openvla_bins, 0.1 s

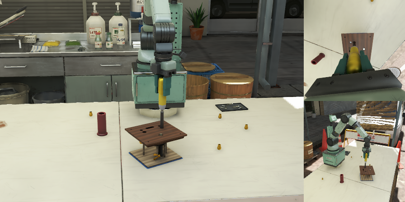R 41 -38 1461, -1 94 33, 65 26 -71, 35. Camera 707, 1 -94 -33

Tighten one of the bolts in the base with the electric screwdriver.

128 129 128 128 128 128 67
